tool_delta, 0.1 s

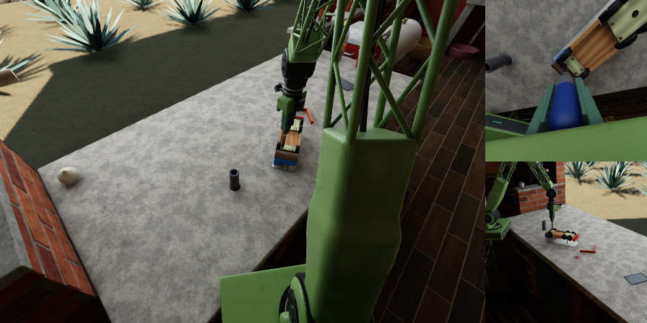R 173 532 660, 1 100 -5, 70 3 71, 32. Base. Head -8 48. Camera 739, 0 74 67, 100 0 0

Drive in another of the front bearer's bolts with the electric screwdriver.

R500502501497500500468 B500500500 E501500
